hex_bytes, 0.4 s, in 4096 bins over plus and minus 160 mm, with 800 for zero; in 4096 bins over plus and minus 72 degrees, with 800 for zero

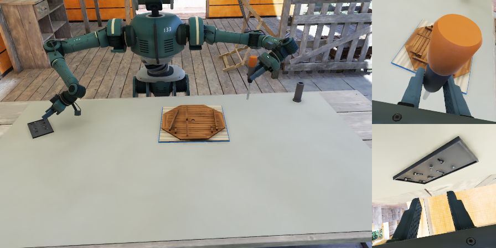R -687 719 1184, -82 57 -6, 7 0 -100, 40. L 292 547 1219, -79 60 -16, -21 -1 98, 29. Base. Camera 793, -1 55 83, 100 1 0

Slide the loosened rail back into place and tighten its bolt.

7F08037E3800800800A35800800800800800800FFB800800800
